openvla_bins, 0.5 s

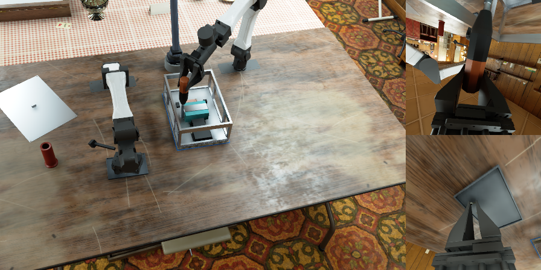R -318 132 1522, -9 63 77, 19 -75 63, 11. L -74 -184 1564, -57 78 -26, 82 49 -30, 34. Camera 2071, 9 -62 -78

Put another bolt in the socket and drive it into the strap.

128 128 128 128 128 128 35 128 127 126 128 129 128 81
